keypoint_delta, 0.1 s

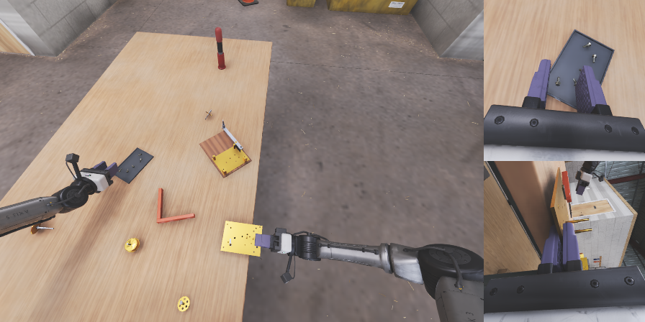R 56 699 90, -99 0 13, 0 -100 -1, 3. L -509 638 341, 12 45 88, 99 0 -13, 34. Base. Head 8 60. Camera 710, 0 87 50, 100 0 0

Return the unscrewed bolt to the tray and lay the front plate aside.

R500505500500494500500503500 L500500500 B500500500
